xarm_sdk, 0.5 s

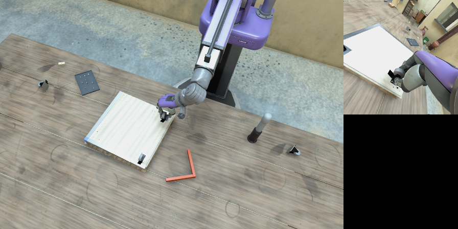R 609 -116 121, 6 -1 -100, -9 -100 0, 10, tips 15 34 121, 23 60 122, 6 60 123, -8 28 65, -17 31 57. Base. Camera 1195 78 1107, -52 -14 -85, -35 94 5
arm.set_servo_cartesian([609.2, -116.0, 120.7, 179.8, -3.2, -5.2])
arm.set_gripper_position(96)
arm.move_thumb(14.9, 34.1, 121.3)
arm.move_index(22.6, 59.6, 122.3)
arm.move_middle(6.3, 59.6, 122.7)
arm.move_ring(-8.1, 28.4, 64.6)
arm.move_little(-16.9, 31.1, 56.6)
base.move(0.0, 0.0, 0.0)

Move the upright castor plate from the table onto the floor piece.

arm.set_servo_cartesian([611.7, -115.8, 119.3, 179.8, -3.1, -5.2])
arm.set_gripper_position(0)
arm.move_thumb(16.8, 49.4, 115.2)
arm.move_index(22.4, 53.0, 120.2)
arm.move_middle(5.5, 50.9, 118.6)
arm.move_ring(-8.2, 28.5, 63.1)
arm.move_little(-16.6, 31.1, 57.3)
base.move(-31.6, -1.7, 0.0)
